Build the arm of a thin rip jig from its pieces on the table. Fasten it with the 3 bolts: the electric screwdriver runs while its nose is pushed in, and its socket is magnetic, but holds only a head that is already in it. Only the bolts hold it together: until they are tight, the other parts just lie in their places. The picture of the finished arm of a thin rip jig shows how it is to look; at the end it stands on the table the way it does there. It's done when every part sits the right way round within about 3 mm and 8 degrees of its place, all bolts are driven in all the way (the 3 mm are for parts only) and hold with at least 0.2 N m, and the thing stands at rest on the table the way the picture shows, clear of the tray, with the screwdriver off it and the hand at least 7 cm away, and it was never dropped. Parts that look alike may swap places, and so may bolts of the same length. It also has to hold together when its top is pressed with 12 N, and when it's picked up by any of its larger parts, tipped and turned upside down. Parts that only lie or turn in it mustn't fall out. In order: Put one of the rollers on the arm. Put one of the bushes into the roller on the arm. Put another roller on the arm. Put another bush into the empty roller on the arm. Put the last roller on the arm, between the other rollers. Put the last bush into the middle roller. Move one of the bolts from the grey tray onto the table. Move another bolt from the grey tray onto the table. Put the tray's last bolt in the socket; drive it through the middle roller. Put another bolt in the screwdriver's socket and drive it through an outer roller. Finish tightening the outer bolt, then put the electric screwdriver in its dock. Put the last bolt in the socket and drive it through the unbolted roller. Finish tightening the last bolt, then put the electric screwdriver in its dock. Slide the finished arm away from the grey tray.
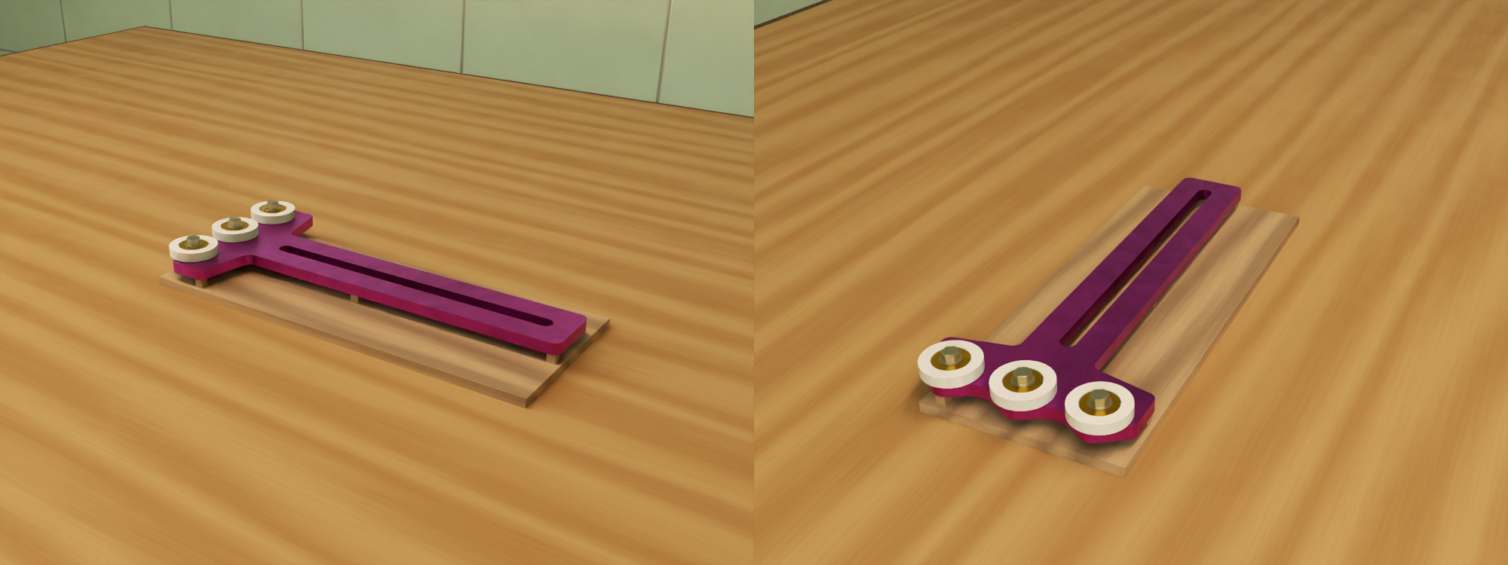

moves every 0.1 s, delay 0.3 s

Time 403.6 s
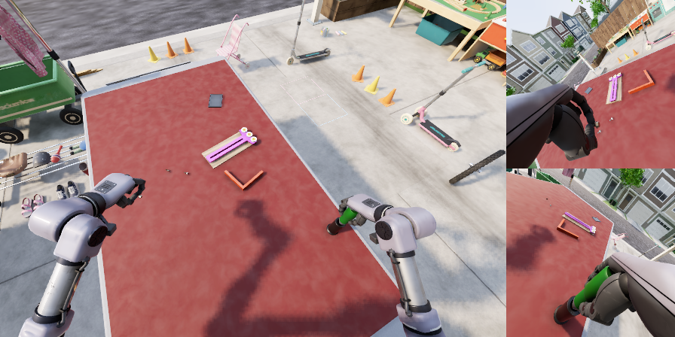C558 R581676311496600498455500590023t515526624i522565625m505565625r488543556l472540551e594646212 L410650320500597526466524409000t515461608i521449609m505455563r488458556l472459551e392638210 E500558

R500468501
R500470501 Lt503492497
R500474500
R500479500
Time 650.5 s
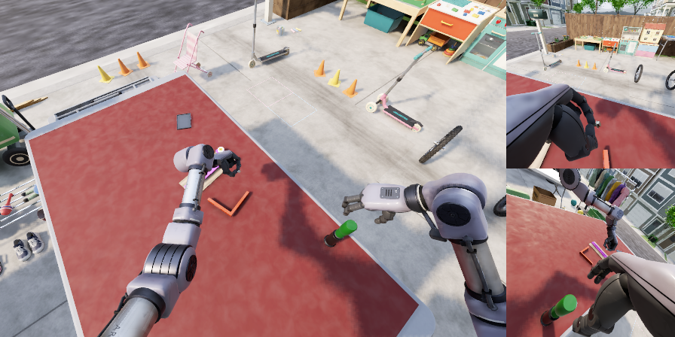C558 R579645298499600500408500538072t515503624i524590625m505590625r489540566l473538559e616628218 L488678356554581476471491405000t515461608i521449610m505455563r488457556l472460551e454628264 E500558

L510497503500501498500
L505499501
hold
hold
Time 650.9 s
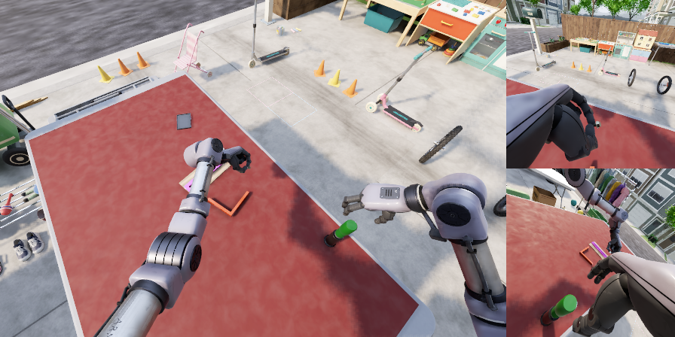C558 R579645298499600500408500538072t515503624i524590625m505590625r489540566l473538559e616627218 L497675358557578473468491406000t515461608i521449609m505455563r488457556l472460551e458622269 E500558

hold
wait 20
R500502500
R499506499
R498514498498500500500
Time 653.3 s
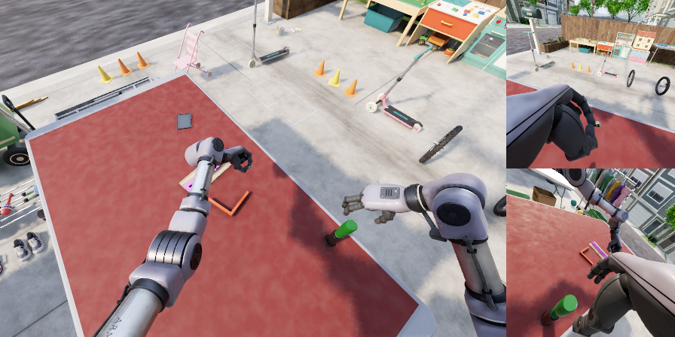C558 R579645298499600500408499538072t515503624i524590625m505590625r489540566l473538559e616627218 L497675358558577473468491406000t515461608i521449609m505455563r488457556l472460551e458621269 E500558

R498522497497500501500
R498527497498500501500
R499530497498500500500
R499529498
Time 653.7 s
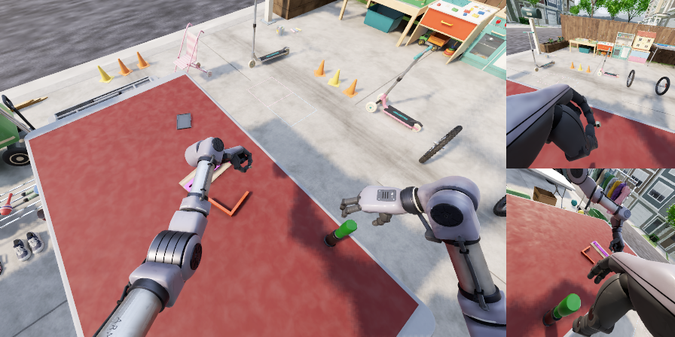C558 R578650297499600498408500538072t515503624i524590625m505590625r489540566l473538559e614629217 L497675358558577473468491406000t515461608i521449609m505455563r488457556l472460551e458621269 E500558

R499528499
R500524500500500500500
R500520500
R500516500
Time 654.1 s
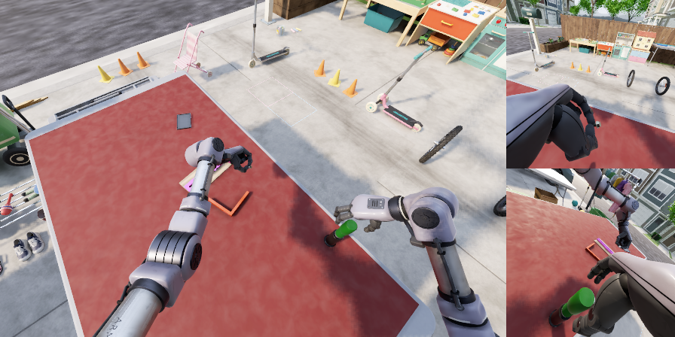C558 R578663296498600495408500538072t515503624i524590625m505590625r489540566l473538559e608636215 L497675358558577473468491406000t515461608i521449609m505455563r488457556l472460551e458621269 E500558

R500511500
R500505500
hold
hold
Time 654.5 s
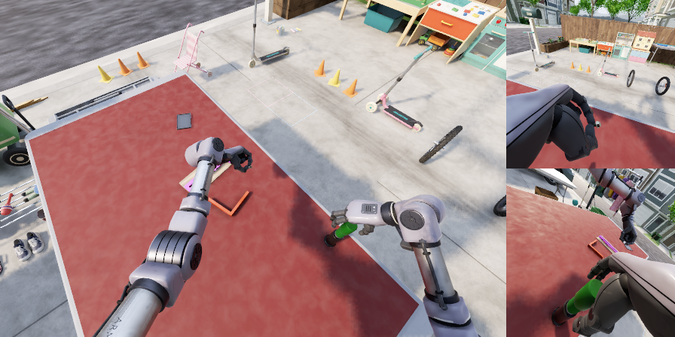C558 R578671296498600495408500538072t515503624i524590625m505590625r489540566l473538559e603640213 L497675358558577473468491406000t515461608i521449609m505455563r488457556l472460551e458621269 E500558

Li499509493
hold
hold
hold
hold
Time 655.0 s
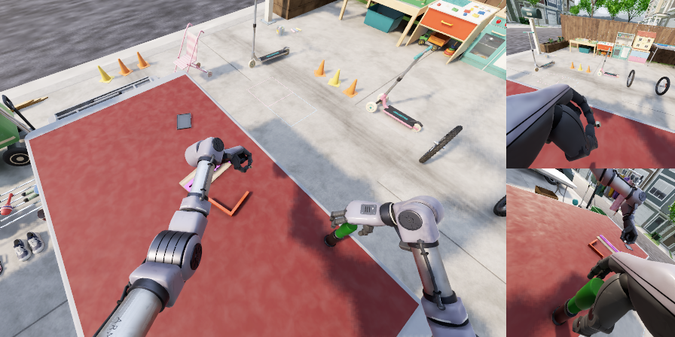C558 R578672296498600495408500538072t515503624i524590625m505590625r489540566l473538559e603640213 L497675358558577473468491406000t515461608i521449609m505455563r488457556l472460551e458621269 E500558

hold
hold
hold
hold
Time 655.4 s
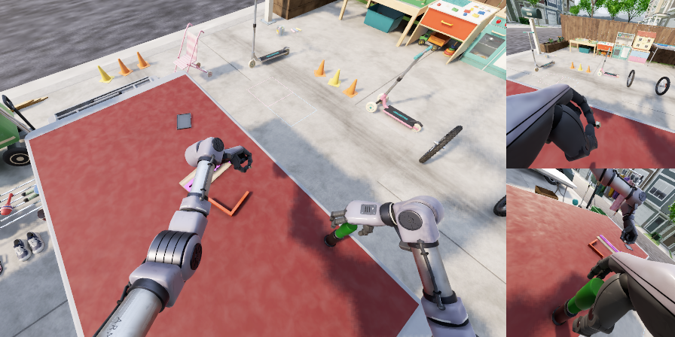C558 R578672296498600495408500538072t515503624i524590625m505590625r489540566l473538559e603640213 L497675358558577473468491406000t515461608i521449609m505455563r488457556l472460551e458621269 E500558

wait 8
R500501499
R500502499
R500503499
R500504500
R500504499 Lt503492497
R500505499
R501505499
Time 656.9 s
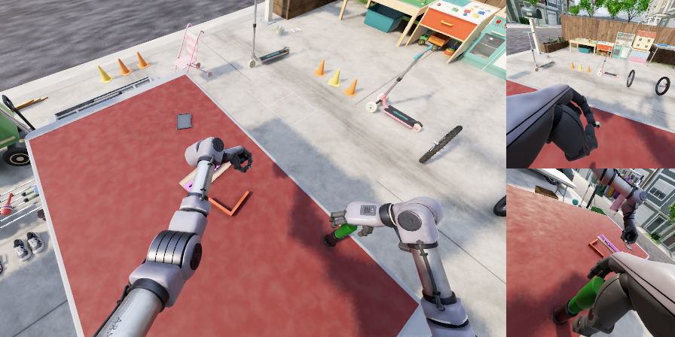C558 R578673296498600495408500538072t515503624i524590625m505590625r489540566l473538559e602640213 L497675358558577473468491406000t515461608i521449609m505455563r488457556l472460551e458621269 E500558

R501505499 Lt503492496
R500505500
R500505500 Lt503495498i500507496
R500505500 Lt503497499i500504497m500500502r500501502l500501501
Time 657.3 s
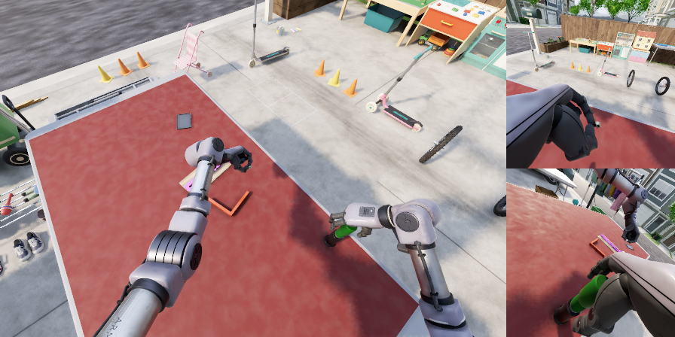C558 R578675295498600495408500538072t515503624i524590625m505590625r489540566l473538559e602641212 L497675358558577473468491406000t515461608i521449609m505455563r488457556l472460551e458621269 E500558

R500505500 Lm500501503r500502503l500501503
R499505500 Li499505496m500501504
R499505500 Lt502495498
R500506500 Li499507495m500500501
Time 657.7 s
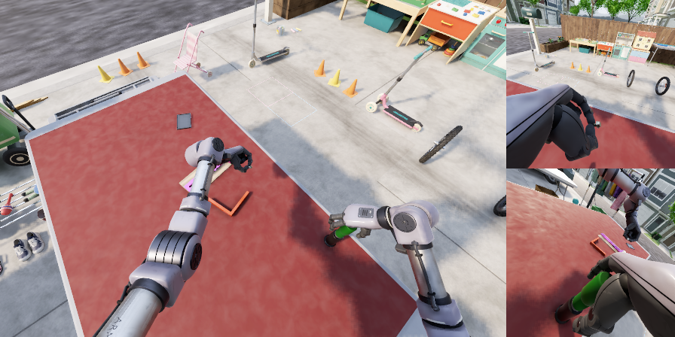C558 R578677295498600495408500538072t515503624i524590625m505590625r489540566l473538559e601641212 L497675358558577473468491406000t516462608i521449610m505455564r488457557l472460551e458621269 E500558

R501505500 Lt501494497m500500499l500500499
R500504500 Lt501493497i499508495r500499499
R500504500 Li499508494m500499498
R500504500 Lt502492496i499509494r500499498l500500499
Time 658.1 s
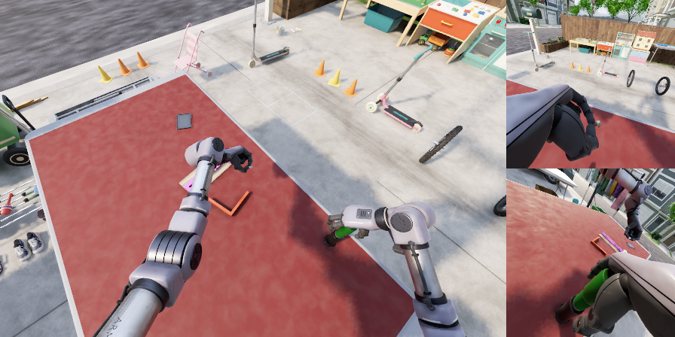C558 R578679295498600495408500539072t515503624i524590625m505590625r489540566l473538559e599642212 L497675358558577473468491406000t516462608i521449610m505456567r488459559l472461554e458621269 E500558

R500504500 Lt502491496m500499498l500499499
R500504500 Ll500499499
R500500499 Lr500500499l500499499
Lm500500499
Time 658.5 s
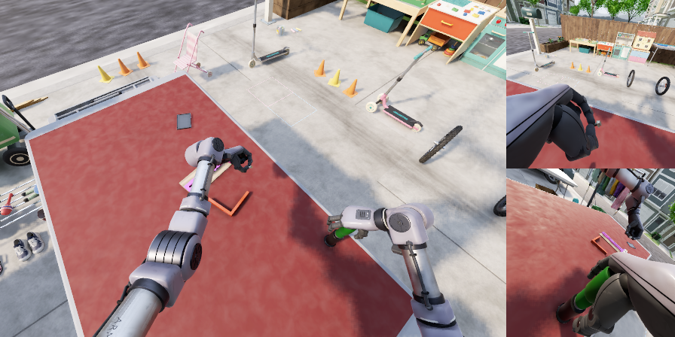C558 R578681296498600496408500538072t515503624i524590625m505590625r489540566l473538559e599643212 L497675358558577473468491406000t516462608i521449610m505455565r488457557l472461552e458621269 E500558

Li499509493
R500500500
hold
hold
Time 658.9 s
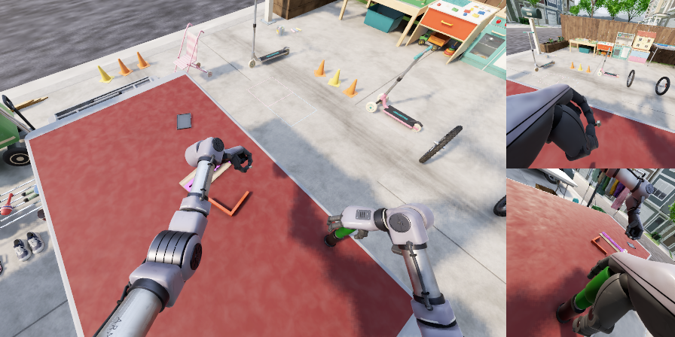C558 R578681295498600496408500538072t515503624i524590625m505590625r489540566l473538559e599643211 L497675358558577473468491406000t516461608i521449610m505455563r488457556l472460551e458621269 E500558

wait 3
Rt500502500i500499500m500498500
Rt500506500i500495500m500495500
hold
Rt500505500i500495500m500495500
Rt500505500i500495500m500495500
